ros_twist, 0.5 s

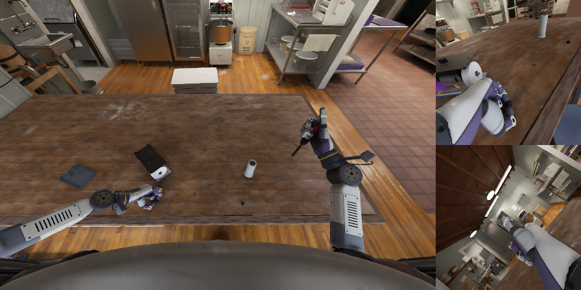R 513 -293 333, 44 87 21, 87 -48 16, 0, tips 68 94 80, 22 40 75, 5 33 61, -12 30 58, -27 40 69. L 332 283 1, -19 -38 -90, -88 47 -1, 4, tips 17 -33 106, 18 -61 108, 6 -43 69, -10 -41 62, -21 -40 56. Base. Head 0 52. Camera 126 0 699, 61 0 -79, 0 -100 0

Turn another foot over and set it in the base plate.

right_twist: {linear: {x: 0.000, y: 0.000, z: 0.000}, angular: {x: 0.00, y: 0.00, z: 0.00}}
right_gripper: {position: 0.000}
right_thumb: {thumb_x: 0.000, thumb_y: 0.000, thumb_z: 0.000}
right_index: {index_x: 0.000, index_y: 0.000, index_z: 0.000}
right_middle: {middle_x: 0.000, middle_y: 0.000, middle_z: 0.000}
right_ring: {ring_x: 0.000, ring_y: 0.000, ring_z: 0.000}
right_little: {little_x: 0.000, little_y: 0.000, little_z: 0.000}
left_twist: {linear: {x: -0.002, y: -0.002, z: -0.002}, angular: {x: -0.12, y: 0.07, z: 0.00}}
left_gripper: {position: 0.002}
left_thumb: {thumb_x: 0.000, thumb_y: 0.000, thumb_z: 0.000}
left_index: {index_x: 0.000, index_y: 0.000, index_z: 0.000}
left_middle: {middle_x: 0.000, middle_y: 0.000, middle_z: 0.000}
left_ring: {ring_x: 0.000, ring_y: 0.000, ring_z: 0.000}
left_little: {little_x: 0.000, little_y: 0.000, little_z: 0.000}
cmd_vel: {linear: {x: 0.000, y: 0.000}, angular: {z: 0.000}}
head: {pan: 0.00, tilt: 0.00}
